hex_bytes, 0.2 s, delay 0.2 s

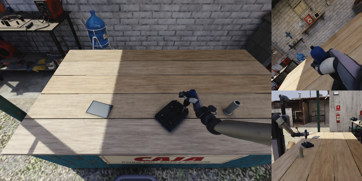R 233 472 377, -86 -1 50, 50 9 86, 0, tips 12 40 101, 17 38 103, 4 39 102, -9 37 98. Base. Head 0 50. Camera 664, 0 76 64, 100 0 0

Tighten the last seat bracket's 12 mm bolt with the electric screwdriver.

800800800800800800FFF800800800800800800800800800800800800800800800800800
